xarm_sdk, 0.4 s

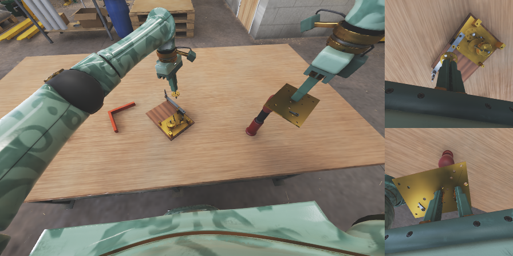R 417 -325 263, 0 0 -100, 61 -79 0, 25. L 618 31 140, -7 -5 -100, -88 48 4, 2. Base. Camera 175 -7 507, 54 -5 -84, -9 -100 0
right.set_servo_cartesian([417.3, -324.9, 262.6, 180.0, -0.2, 37.6])
right.set_gripper_position(195)
left.set_servo_cartesian([617.7, 31.4, 140.3, 177.9, -4.3, -118.7])
left.set_gripper_position(18)
base.move(0.0, 0.0, 0.0)

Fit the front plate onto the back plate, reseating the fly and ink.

right.set_servo_cartesian([417.1, -324.6, 263.7, 180.2, -0.2, 37.6])
right.set_gripper_position(0)
left.set_servo_cartesian([592.9, 29.9, 132.2, 174.1, -6.9, -127.5])
left.set_gripper_position(0)
base.move(0.3, 0.0, 0.0)
